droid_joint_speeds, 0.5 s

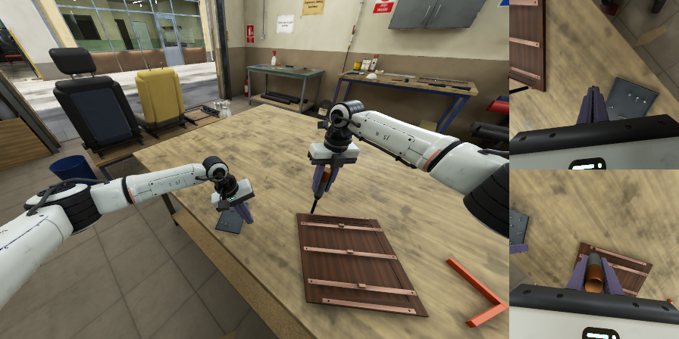R joints 89 13 -87 50 -93 91 23, 610 -124 925, 1 1 -100, 25 -97 0, 30. L joints 65 37 -78 87 -100 67 -109, 520 110 803, 8 -34 -94, -40 85 -35, 2. Torso joints 358. Base. Camera 153 17 1339, 77 15 -62, 20 -98 0

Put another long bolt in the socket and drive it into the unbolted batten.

[0.00, 0.00, 0.00, 0.01, 0.00, 0.00, 0.01, 1.00, -0.39, 0.13, 0.30, 0.03, 0.37, -0.55, 0.39, 1.00, 0.000, 0.000, 0.000, 0.000]
